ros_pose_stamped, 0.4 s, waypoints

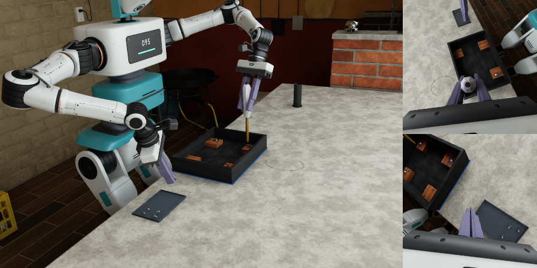R 398 -269 50, 8 38 -92, 42 -85 -31, 2. L 493 98 183, -9 -43 -90, -98 21 0, 28. Base. Camera 1050 -1151 637, -48 80 -38, 87 49 -5
right_pose: {position: {x: 0.3983, y: -0.2689, z: 0.0502}, orientation: {x: -0.959, y: -0.204, z: -0.083, w: 0.180}}
right_gripper: {position: 0.0018}
left_pose: {position: {x: 0.4929, y: 0.0978, z: 0.1834}, orientation: {x: 0.613, y: -0.758, z: 0.142, w: 0.172}}
left_gripper: {position: 0.0282}
base: {forward: 0.0000, left: 0.0000, turn_left: 0.000}

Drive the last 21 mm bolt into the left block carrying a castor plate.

right_pose: {position: {x: 0.4082, y: -0.2460, z: 0.0602}, orientation: {x: -0.884, y: -0.315, z: -0.183, w: 0.292}}
right_gripper: {position: 0.0000}
left_pose: {position: {x: 0.4891, y: 0.0842, z: 0.2434}, orientation: {x: 0.612, y: -0.759, z: 0.142, w: 0.172}}
left_gripper: {position: 0.0000}
base: {forward: -0.0001, left: -0.0001, turn_left: 0.000}
